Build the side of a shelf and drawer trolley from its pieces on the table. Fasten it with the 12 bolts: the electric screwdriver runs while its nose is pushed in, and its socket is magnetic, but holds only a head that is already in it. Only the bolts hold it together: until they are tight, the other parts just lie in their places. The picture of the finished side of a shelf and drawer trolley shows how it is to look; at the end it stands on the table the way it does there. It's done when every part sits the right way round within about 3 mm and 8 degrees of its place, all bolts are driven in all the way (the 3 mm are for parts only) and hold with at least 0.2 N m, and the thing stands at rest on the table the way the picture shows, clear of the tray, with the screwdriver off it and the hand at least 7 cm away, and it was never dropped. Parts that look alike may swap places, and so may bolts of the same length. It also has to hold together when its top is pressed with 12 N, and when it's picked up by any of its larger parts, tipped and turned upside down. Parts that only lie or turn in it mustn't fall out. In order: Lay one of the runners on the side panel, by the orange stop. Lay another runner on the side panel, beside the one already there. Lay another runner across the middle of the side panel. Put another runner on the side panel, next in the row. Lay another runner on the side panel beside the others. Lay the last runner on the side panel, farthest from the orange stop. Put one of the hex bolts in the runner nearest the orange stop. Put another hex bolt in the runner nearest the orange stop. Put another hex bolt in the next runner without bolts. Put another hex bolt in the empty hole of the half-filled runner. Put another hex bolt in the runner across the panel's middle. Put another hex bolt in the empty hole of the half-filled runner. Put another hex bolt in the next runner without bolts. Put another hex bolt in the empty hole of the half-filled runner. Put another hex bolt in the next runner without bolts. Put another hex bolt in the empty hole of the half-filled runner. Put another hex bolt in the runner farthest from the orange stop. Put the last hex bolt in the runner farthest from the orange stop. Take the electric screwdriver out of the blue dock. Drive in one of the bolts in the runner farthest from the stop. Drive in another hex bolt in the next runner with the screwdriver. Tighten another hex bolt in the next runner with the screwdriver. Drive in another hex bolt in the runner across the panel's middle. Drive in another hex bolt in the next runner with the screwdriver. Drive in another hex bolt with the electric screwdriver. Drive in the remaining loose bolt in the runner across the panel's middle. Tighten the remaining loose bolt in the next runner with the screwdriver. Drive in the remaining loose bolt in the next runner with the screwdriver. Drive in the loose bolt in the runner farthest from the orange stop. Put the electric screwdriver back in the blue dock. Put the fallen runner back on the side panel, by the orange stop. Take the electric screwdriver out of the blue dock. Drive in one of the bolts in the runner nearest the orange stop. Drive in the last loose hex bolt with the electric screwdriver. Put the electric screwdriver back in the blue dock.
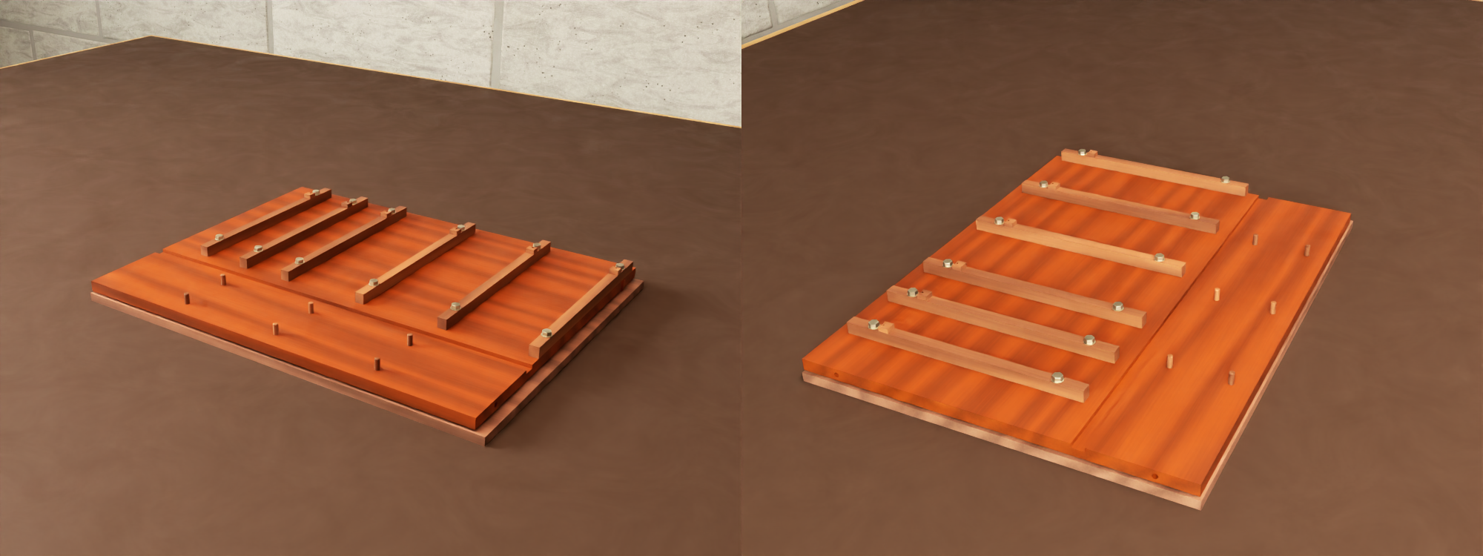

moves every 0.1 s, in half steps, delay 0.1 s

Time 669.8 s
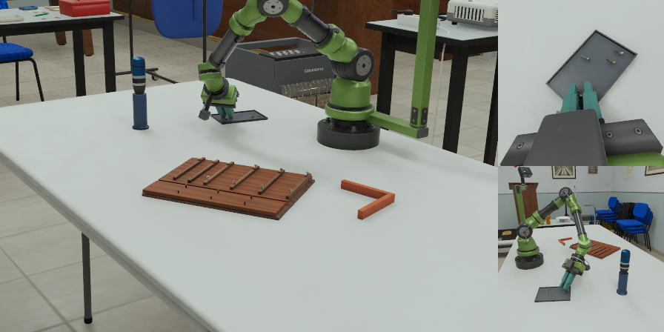C519 R488646775520571568596501471012e516551697

R509500498
R511500499
hold
hold
hold
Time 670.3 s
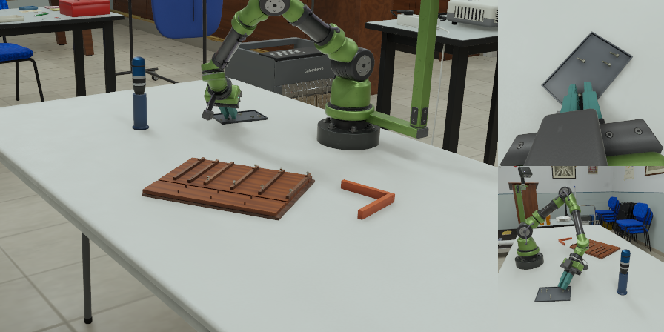C519 R490646775520571568596501471012e517550696

R500498500500498500504
R498490499500490500500
R496480501500482500500
R495482503500474500500
R496492501500468500500
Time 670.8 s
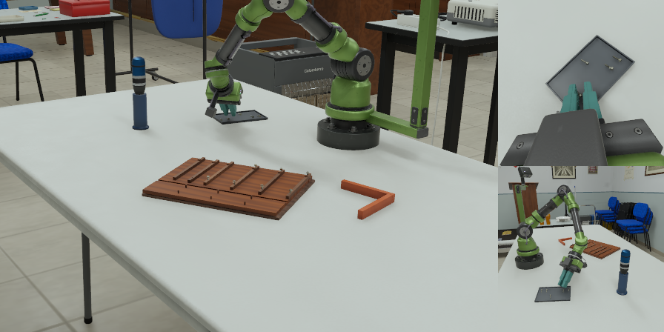C519 R489643775512571570599501483016e521547695

R496498501501464498500
R494498500500464500500
R494498500500466500500
R494500498500468500500
R496500499500474500500
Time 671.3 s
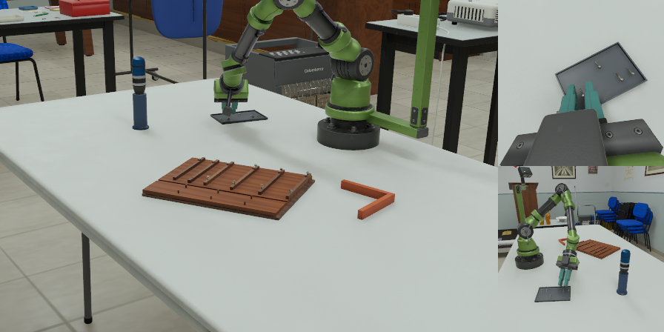C519 R488642775489571570599500516016e526546690

R496498499500480500500
R498498499500488500500
hold
hold
hold
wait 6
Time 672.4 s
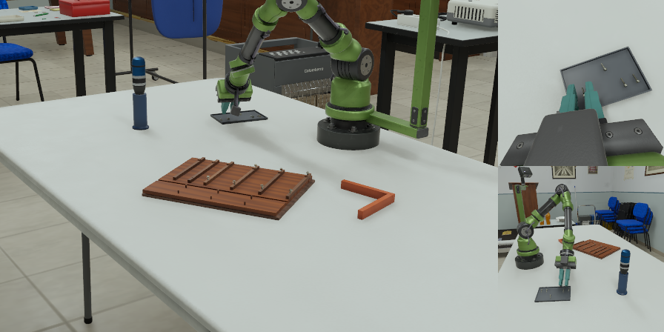C519 R487642775482571568597501525016e527546688

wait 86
R500500500500500500497
R499508502500494500500
R499520504500484500496
R501524504500482500500
R501520504500486500500
R501510504500492500500
hold
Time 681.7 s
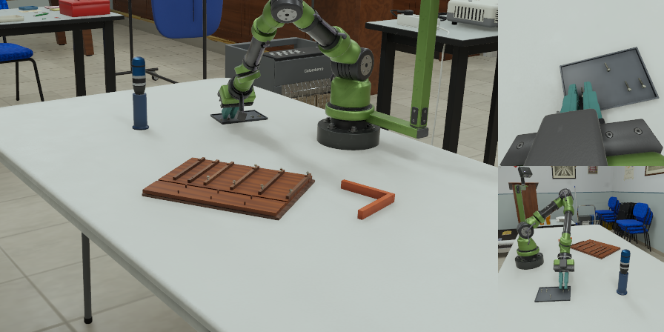C519 R487646776474571566593500536012e523553684

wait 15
R500500500500500500488
hold
hold
hold
hold
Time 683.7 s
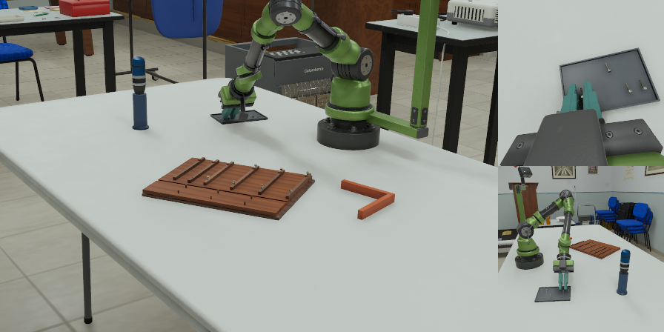C519 R487646776474571566593500537007e523554683

hold
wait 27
R495484495498498499500
R492452485494496498500
R482442468487494494500
R469456446480488490500
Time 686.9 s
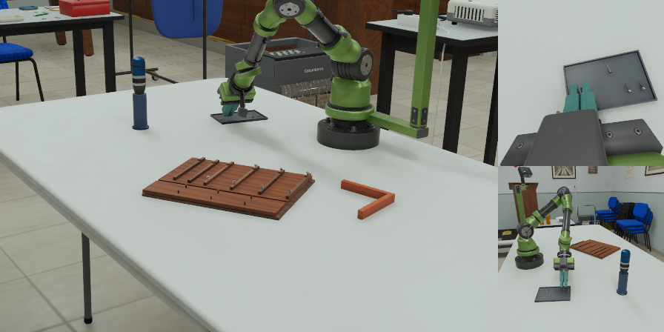C519 R486642774473572564592501538006e527546687

R457472430475484487500
R456480426471482484500
R459484424471482484500
R462492419471482484500
R468500414471482484500
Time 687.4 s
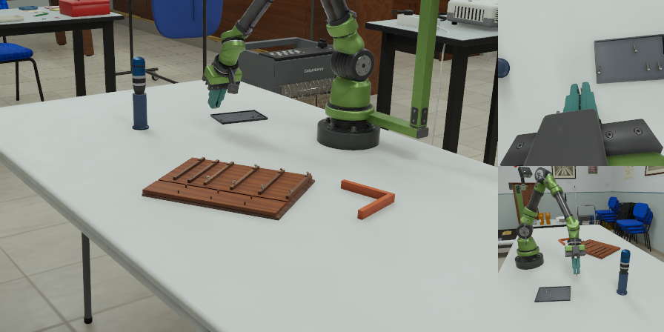C519 R475634754477589539585500552006e540525717

R473502410472482482500
R480502407474480480500
R486500409475480479500
R491498411475482479500
R495498405475482479500
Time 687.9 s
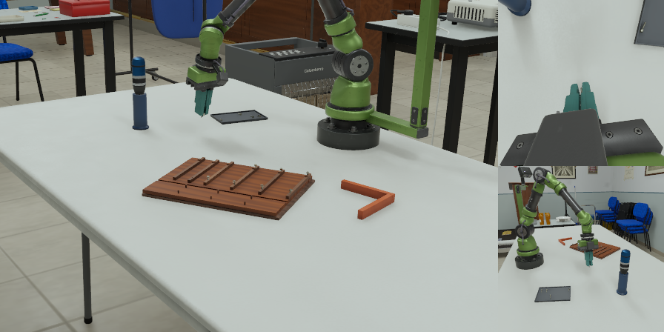C519 R469633729490599512575500566006e535527720

R500500402475482477500
R504502404478482475500
R505502406478482475500
R509502407478482475500
R517504409480482476500
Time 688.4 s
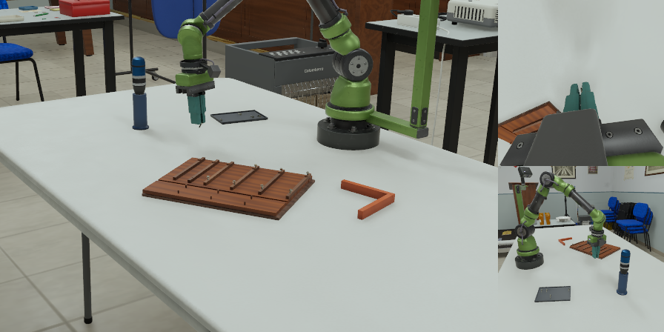C519 R470633705510599493564500577006e528532719

R524506407482482474500e461532491
R528506406483482472500
R529506409483484472500
R535506410483484472500
R540506414485484473500
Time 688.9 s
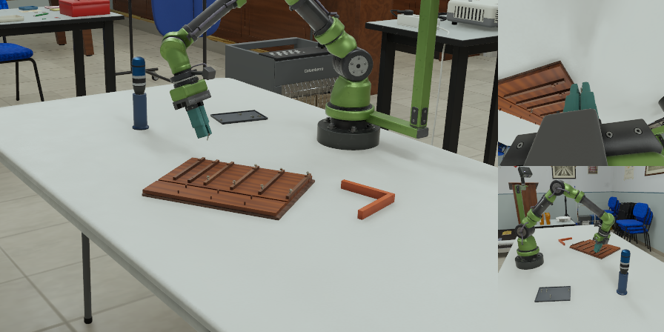C519 R476635680536591480550500587006e518541715

R540510424488486476500
R533520447491488481500
R523522469495492488500
R509514488
R501504496
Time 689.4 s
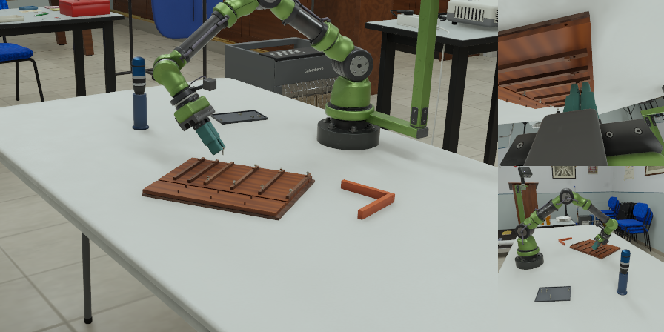C519 R486639662556579477538500592006e511551708

hold
hold
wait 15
R506506500
R515514498
R518516497499500502500
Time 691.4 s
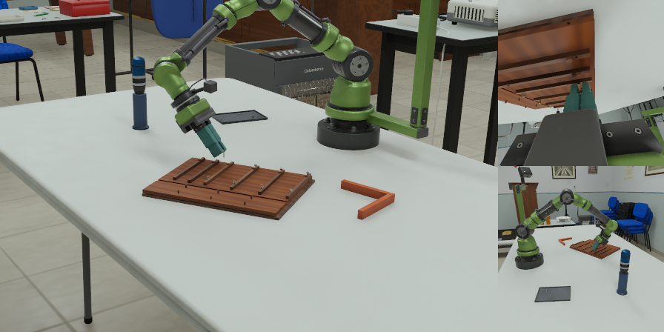C519 R486639662556580477538500592006e511551708

R515512498
R511506499
hold
R500500500
hold
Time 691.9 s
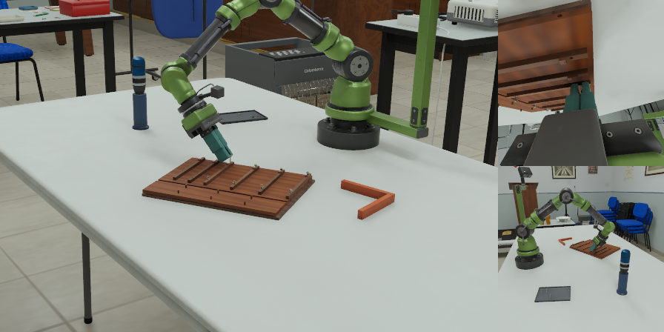C519 R489642662555580477538500592006e512550708

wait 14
R500504500
R499508502
R499508502
hold
hold
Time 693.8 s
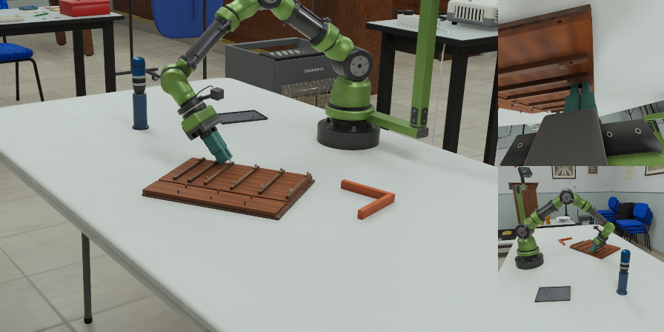C519 R489643662555580477538500592006e511550708

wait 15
R501502498
R501504498
hold
hold
hold
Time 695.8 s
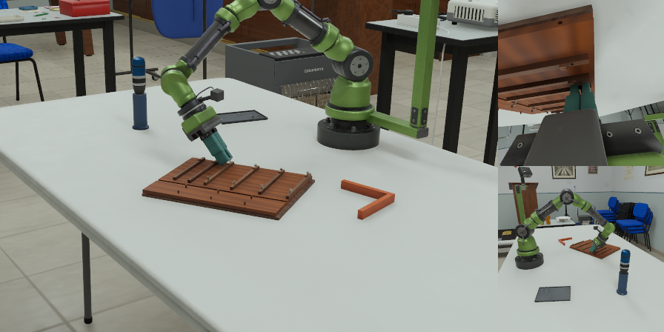C519 R489644662555580477538500592006e511551708

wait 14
R500502500501500502500
R500502500502502507500
R500502500502500509500
R500502500502500507500
hold
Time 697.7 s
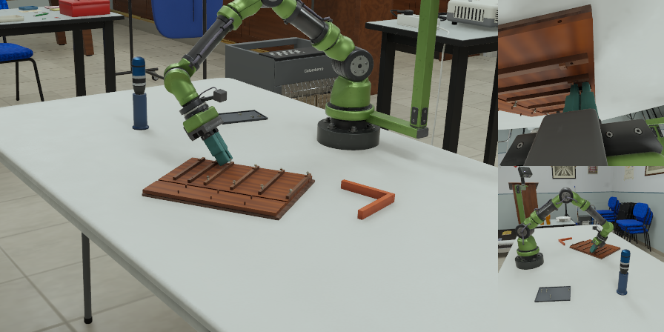C519 R489644662551583478539501592006e513549707

R500500500502500501515
R500500500500500500506
hold
hold
hold
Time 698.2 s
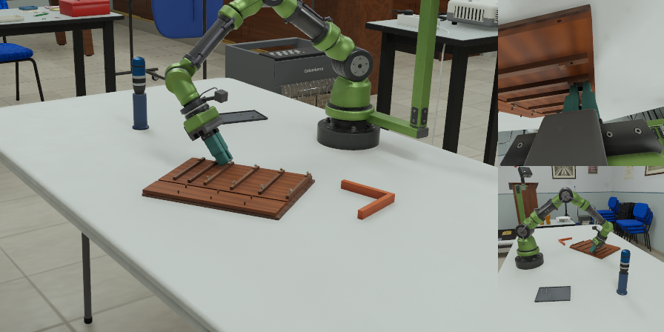C519 R489645662551583478539500592012e513549707

hold
hold
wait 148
R500498500
R500488500
R500478500
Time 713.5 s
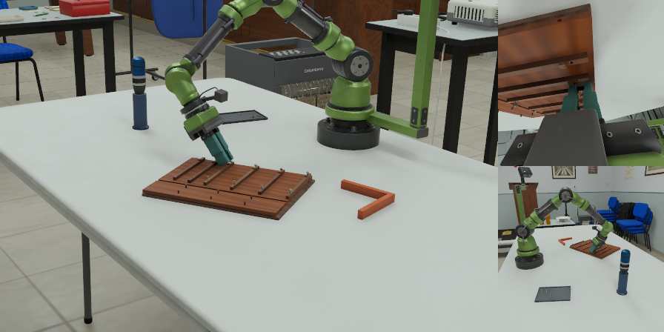C519 R490644662551583478539500592012e513549707

R500470500
R496468505502502501503
R488472522501510502500
R479478538503520505507
R472490550504528507500
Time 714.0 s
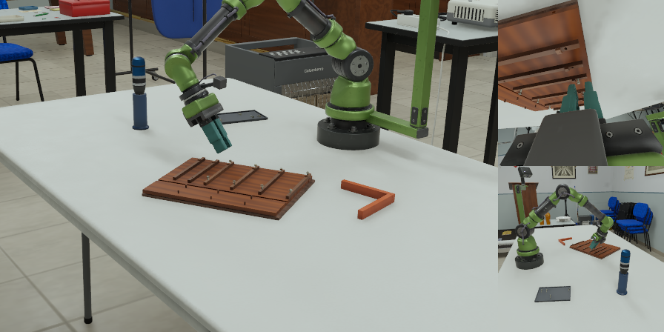C519 R488637665548584476544500590019e516544709

R470500558504534507505
R471504567504536507500
R475502568504536507504
R476498566507536506500
R478496565507536506505
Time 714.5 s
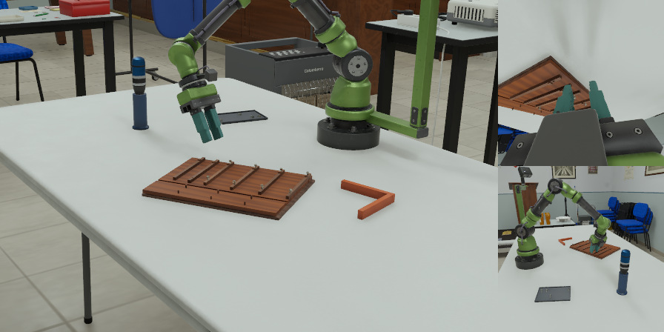C519 R479636683531589466573501569028e521537718

R482498566507536506500
R484500566507536504504
R486500567509536505500
R488500565509534505505
R491502564507534504500
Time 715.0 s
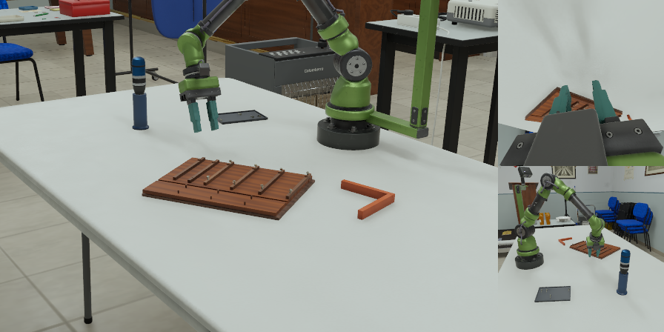C519 R475636702515592465591501540042e526532724

R493502564508536502504
R494502567510536503500
R497502570510536503505
R502500567510536501500
R505498566510534501504
